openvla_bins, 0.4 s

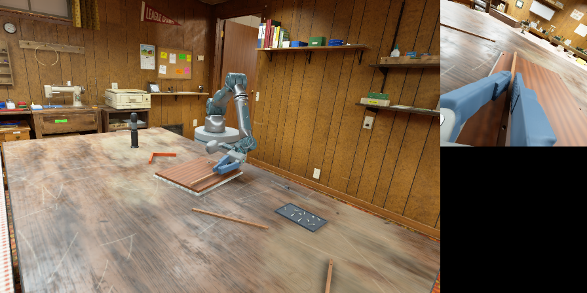R -16 103 1095, -62 45 -64, -79 -33 52, 6. Base. Camera 1213, 7 -96 -28

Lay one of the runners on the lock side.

128 131 127 128 128 128 12 128 128 128
